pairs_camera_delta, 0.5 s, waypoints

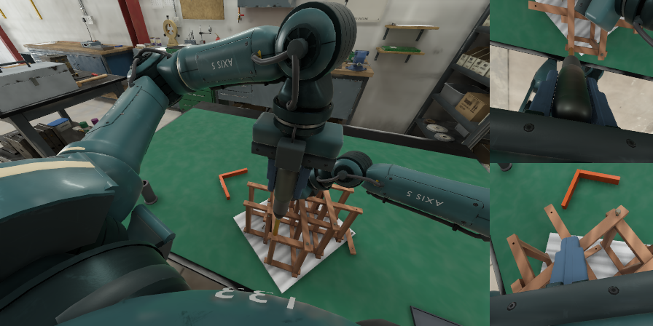R 90 61 517, -56 24 79, 62 -51 60, 0. L 69 41 313, 0 76 65, 93 24 -28, 34. Base. Head 37 40. Camera 567, 0 -76 -64

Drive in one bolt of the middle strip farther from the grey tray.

R: position x=+1 y=+8 z=+6 rotation rx=-1.0 ry=+0.5 rz=-0.5 grip=+1 | L: position x=+0 y=+2 z=+4 rotation rx=-0.1 ry=+0.1 rz=+0.0 grip=-34
